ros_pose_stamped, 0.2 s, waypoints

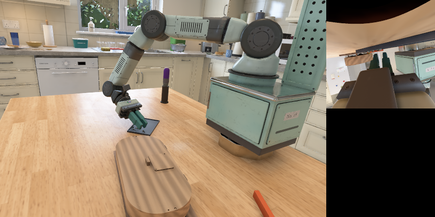R 314 -242 34, -26 86 -43, -96 -29 0, 14. Camera 606 414 370, -47 -81 -35, -87 48 7
pose: {position: {x: 0.3142, y: -0.2416, z: 0.0337}, orientation: {x: -0.680, y: 0.504, z: 0.426, w: 0.319}}
gripper: {position: 0.0138}

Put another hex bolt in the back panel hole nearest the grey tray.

pose: {position: {x: 0.3122, y: -0.2421, z: 0.0267}, orientation: {x: -0.680, y: 0.504, z: 0.426, w: 0.319}}
gripper: {position: 0.0131}
